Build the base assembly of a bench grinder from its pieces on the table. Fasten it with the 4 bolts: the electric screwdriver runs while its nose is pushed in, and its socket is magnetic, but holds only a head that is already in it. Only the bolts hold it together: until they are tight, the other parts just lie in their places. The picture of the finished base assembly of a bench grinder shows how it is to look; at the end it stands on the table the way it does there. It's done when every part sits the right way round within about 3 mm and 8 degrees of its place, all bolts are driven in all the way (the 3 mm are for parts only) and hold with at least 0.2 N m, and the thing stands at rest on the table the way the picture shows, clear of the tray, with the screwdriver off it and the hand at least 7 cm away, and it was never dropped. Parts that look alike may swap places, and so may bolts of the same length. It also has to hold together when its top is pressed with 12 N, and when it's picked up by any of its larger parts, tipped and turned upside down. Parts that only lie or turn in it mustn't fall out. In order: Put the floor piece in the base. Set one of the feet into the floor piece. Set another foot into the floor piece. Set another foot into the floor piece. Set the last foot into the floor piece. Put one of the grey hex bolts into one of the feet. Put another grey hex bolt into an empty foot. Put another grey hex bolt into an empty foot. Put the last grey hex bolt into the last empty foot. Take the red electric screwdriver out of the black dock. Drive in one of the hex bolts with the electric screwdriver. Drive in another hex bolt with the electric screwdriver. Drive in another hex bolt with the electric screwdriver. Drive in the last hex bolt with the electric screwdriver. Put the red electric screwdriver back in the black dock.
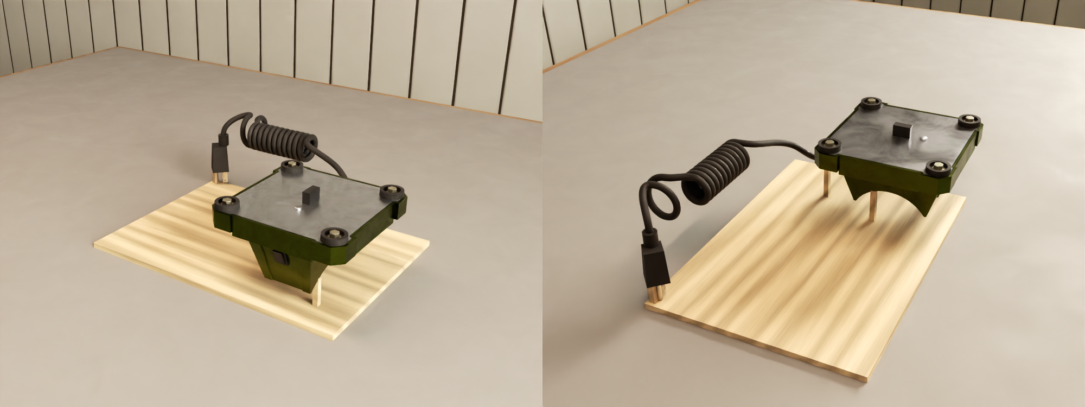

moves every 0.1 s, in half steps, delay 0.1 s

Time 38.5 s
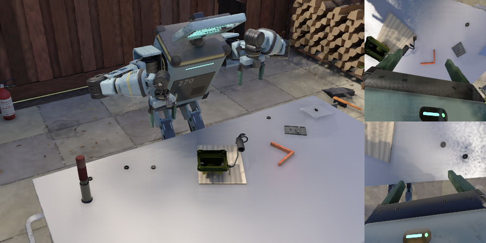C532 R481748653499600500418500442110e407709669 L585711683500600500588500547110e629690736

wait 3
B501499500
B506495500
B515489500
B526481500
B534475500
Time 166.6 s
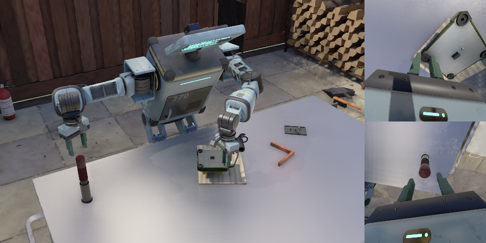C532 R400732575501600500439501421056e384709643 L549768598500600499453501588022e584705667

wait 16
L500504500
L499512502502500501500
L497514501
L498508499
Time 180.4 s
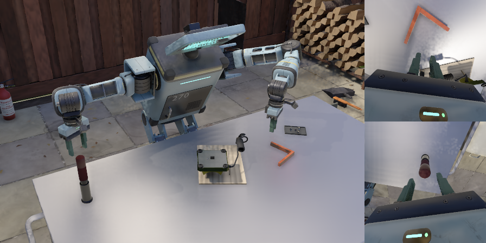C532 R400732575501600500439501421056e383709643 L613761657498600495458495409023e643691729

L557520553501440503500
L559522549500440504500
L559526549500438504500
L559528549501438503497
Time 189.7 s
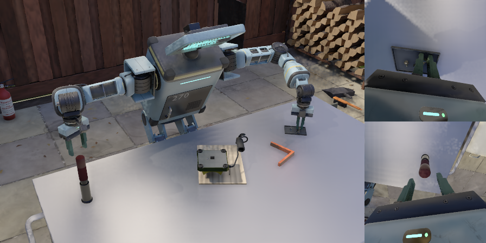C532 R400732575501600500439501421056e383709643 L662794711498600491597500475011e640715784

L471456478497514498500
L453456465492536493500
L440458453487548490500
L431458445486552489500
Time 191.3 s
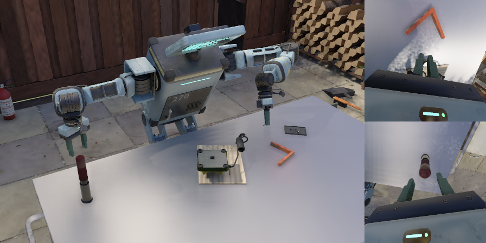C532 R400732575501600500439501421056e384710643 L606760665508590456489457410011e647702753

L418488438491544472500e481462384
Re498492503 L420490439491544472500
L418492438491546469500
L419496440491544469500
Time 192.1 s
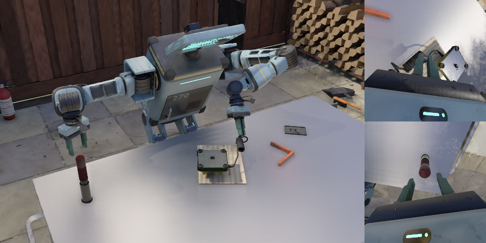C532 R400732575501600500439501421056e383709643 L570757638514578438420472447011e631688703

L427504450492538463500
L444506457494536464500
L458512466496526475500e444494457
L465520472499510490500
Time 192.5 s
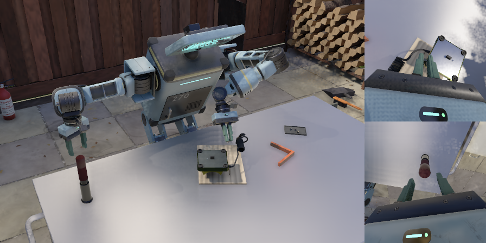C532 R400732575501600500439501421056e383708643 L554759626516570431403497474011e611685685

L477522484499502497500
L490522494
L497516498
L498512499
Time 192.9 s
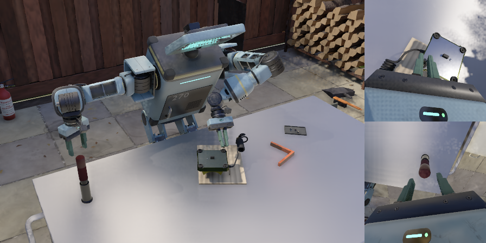C532 R400732575501600500439501421056e383708643 L551763624516570430403498475011e607687681

L498508499
L500506500
hold
hold
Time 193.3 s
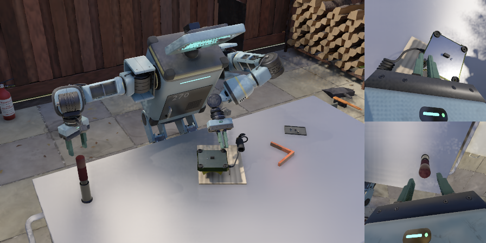C532 R400732575501600500439501421056e383708643 L551764623516570430403498475011e607689680

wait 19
L500504500
L499510502
L499512502
L500508500
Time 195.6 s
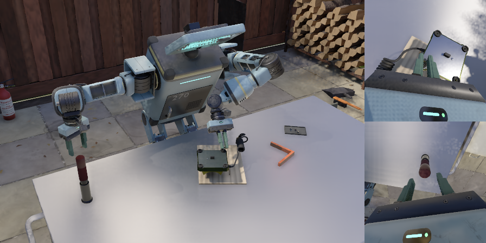C532 R400732575501600500439501421056e383708643 L551766624516570430403498475011e607690680

L501504498
L501504498
L502502497
L502502497
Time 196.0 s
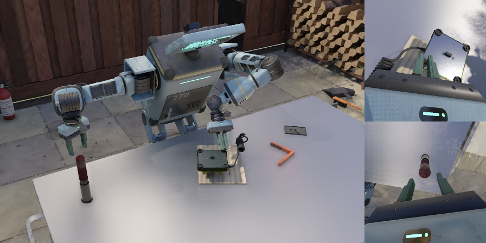C532 R400732575501600500439501421056e383708643 L551767623516570430403498475011e607691680

L501502498491500499500
L499498502475500495500
L500496504463500492500e481522484
L500496504461500491500
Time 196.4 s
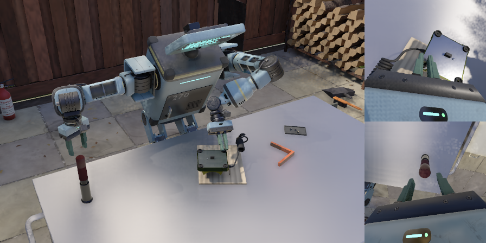C532 R400732575501600500439501421056e383708643 L551767623517563425403497476011e607693679

L500498504461500491500e473528479
Re499494502 L496500507463500492500e436492471
L498502508474500494500e417460471
L500502504
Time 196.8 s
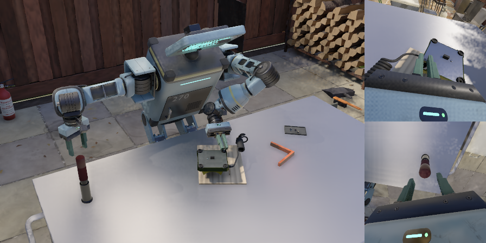C532 R400732575501600500439501421056e384709643 L551766625521537409403497477011e598696674

hold
L500500500
Le494496499
hold
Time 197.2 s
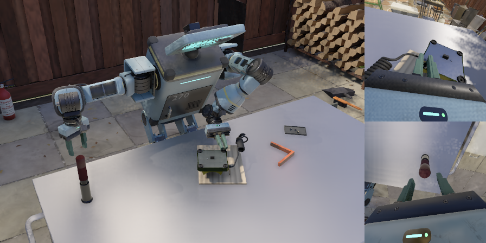C532 R400732575501600500439501421056e383708643 L551766625521533408403497477011e592692672

L500502500
L500504500
L500504500
L500502500
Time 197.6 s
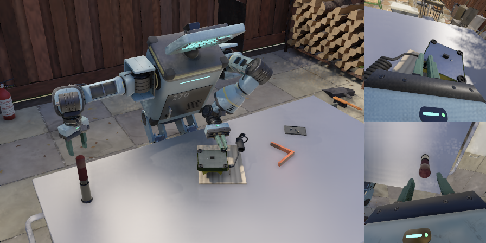C532 R400732575501600500439501421056e383708643 L550767625521533408403497477011e591692672

hold
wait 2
L500500500499500502514
L500500500499500502507
hold
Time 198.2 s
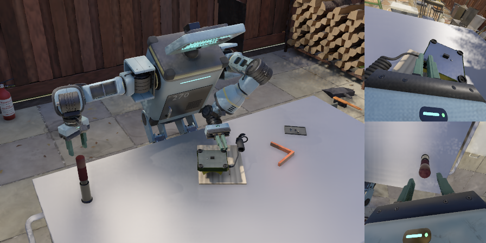C532 R400732575501600500439501421056e383708643 L550767625521533408403497477014e591693672

hold
hold
hold
hold
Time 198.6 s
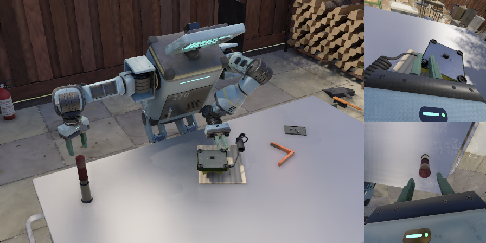C532 R400732575501600500439501421056e383708643 L550767625521533408403496477018e592693672

hold
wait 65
L503488502
L511470504
L523464512509498508500e536456526
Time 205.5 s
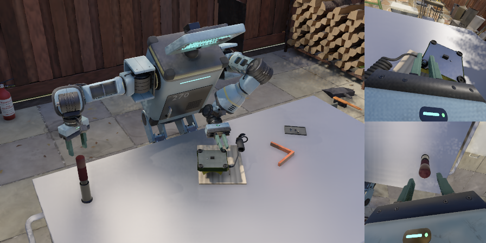C532 R400732575501600500439501421056e383708643 L551765625521533408403496477018e592692672

Re500500500 L534474520525492524500
L544484528536484538500e589456565
L553490536543480542500
L560486540541478541500e611484592
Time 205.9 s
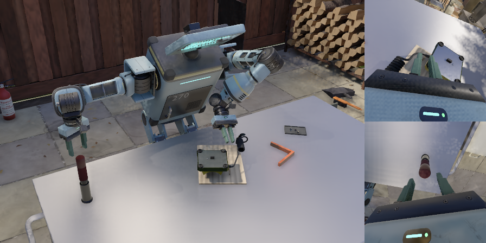C532 R400732575501600500439501421056e383708643 L559760631519554418407483466018e605683682

L565490548541476541500
L570494551532470540503
L577494555520462540500e578508600
L582500558512456538496
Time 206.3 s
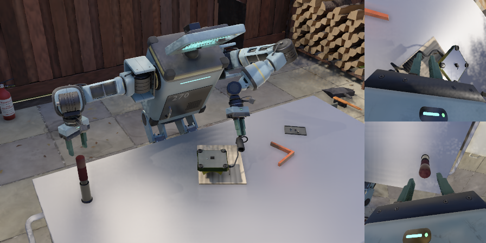C532 R400732575501600500439501421056e383708643 L574758641513578439425468442021e627681703

L585504560509454536500
L584510562509456531495e559554616
L584510562510454529500
L582514562510454529500
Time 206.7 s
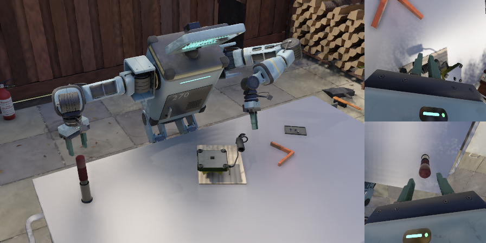C532 R400732575501600500439501421056e383708643 L592759655510585449459457419015e642688727

L581514560509452528500e519536613
Re500498500 L581522560510452527500
L579526559510452527503e503548600
L581532560512452523500
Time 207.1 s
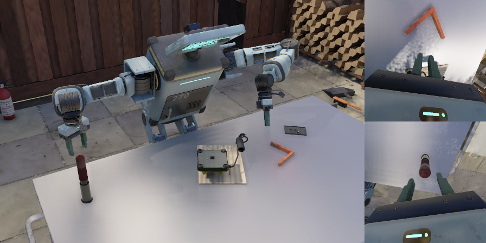C532 R400731575501600500439501421056e383709643 L609762668507590458500458409015e646697752

L582536562516452521495
L580530561519454516500
L579532563523458512500
L580538564528460507500
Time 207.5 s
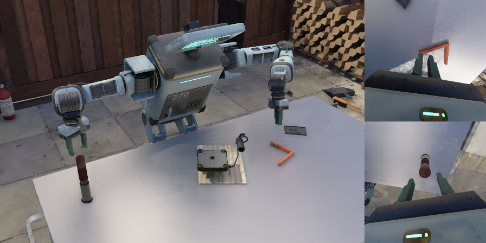C532 R400732575501600500439501421056e383707643 L627770682506596472538472412013e645707770

L580542561529460506500
L577542558530458504500
L576544557531458500500
L566538546527464498503
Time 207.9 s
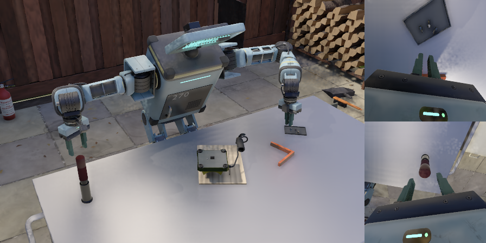C532 R400732575501600500439501421056e383707643 L644779696507600496565492425013e643709774

L550532534518474497500
L535528523511484497496
L521528515
L512522507501498498500
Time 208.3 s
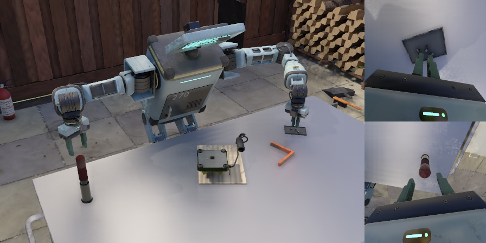C532 R400732575501600500439501421056e383707643 L655787703507599509577500437011e644710772

L505510503
hold
hold
hold
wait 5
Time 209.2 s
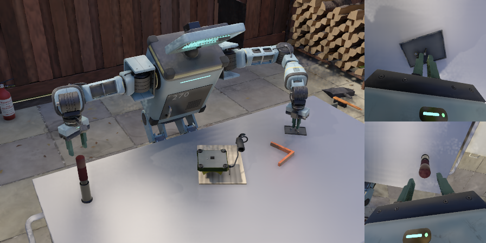C532 R400732575501600500439501421056e383707643 L655788704508599509578500437011e644710772

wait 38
L507504509
L515508518
L514514520
L509520512
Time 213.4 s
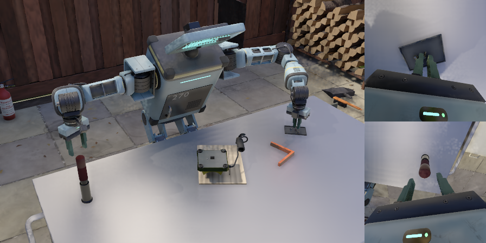C532 R400732575501600500439501421056e383707643 L657790706508599509578500437011e644711773

L504520505
L502516501
L500512500
hold
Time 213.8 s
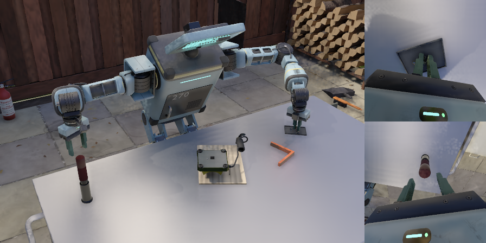C532 R400732575501600500439501421056e383707643 L658794707508599509578500437011e644712773

L500504500
hold
hold
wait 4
L500502500500500500489
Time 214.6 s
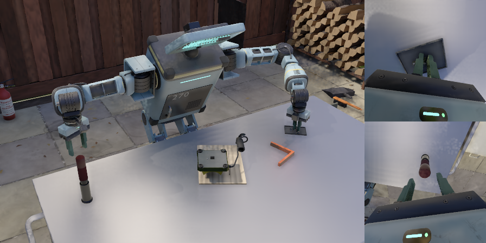C532 R400732575501600500439501421056e383707643 L658794707508599509578500437011e644712773

hold
hold
hold
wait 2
L500502500500502500500
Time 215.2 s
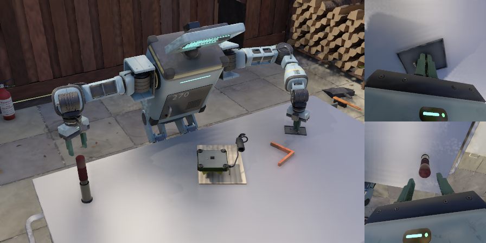C532 R400732575501600500439501421056e383707643 L658794707508599509578500437004e644712773

hold
hold
hold
L504500500
L511496502
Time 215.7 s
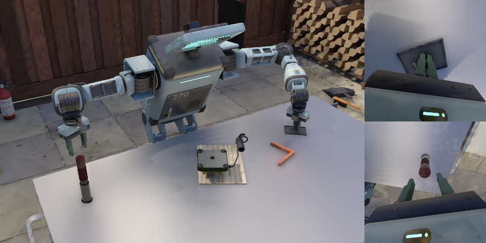C532 R400732575501600500439501421056e383707643 L658794707508599509577500436004e644712773

L520494502
L526496504
L526500504
L517504503
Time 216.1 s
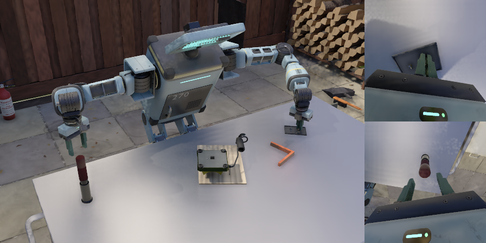C532 R400732575501600500439501421056e383707643 L662793708508599509577500436004e644712774

L509506501
hold
L502502501500500500514
L502500501500500500507
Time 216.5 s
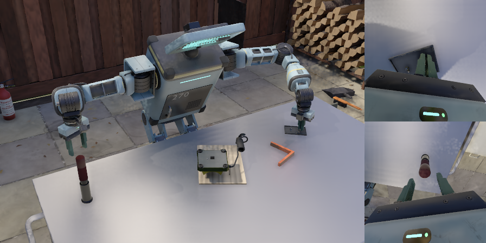C532 R400732575501600500439501421056e383707643 L664794708508599509577500436004e644712773

hold
hold
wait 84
L500494500500502500500
L502482504502508501500
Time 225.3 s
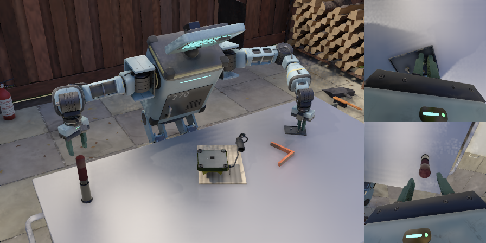C532 R400732575501600500439501421056e383707643 L664794709508599509577500436011e644712773

L504478505502524504500
L502486504502544504500
L502494501504556505504
L502498501506560506500
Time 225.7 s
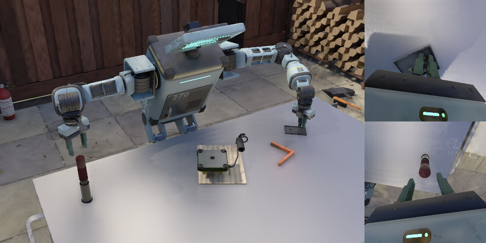C532 R400732575501600500439501421056e383707643 L665791709508599509564502423011e643711775

L502498501503562507500
L502496501503562507497
L502496501504562505500
L502496501504562505500
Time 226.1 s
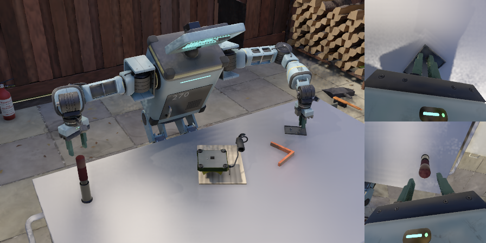C532 R400732575501600500439501421056e383707643 L665790710507599509522507403012e643712776

L502496501506562506500
L503494502505562508500
L502496504503564507500
L502496504504562505505
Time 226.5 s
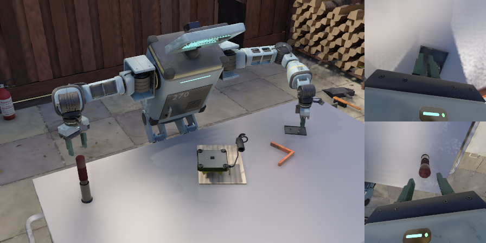C532 R400732575501600500439501421056e383707644 L666789710507599509475510404012e643712776

L502496501504562505500
L503496502503562507497
L502496504503562507500
L502496504504562505500
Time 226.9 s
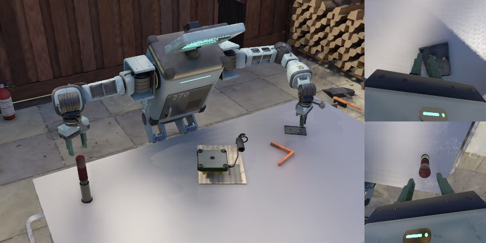C532 R400732575501600500439501421056e383707643 L666788710506599508433510426014e643712777

L503496502504562505500
L503496502502562504500
L502496504501564505500
L501498503503562507505
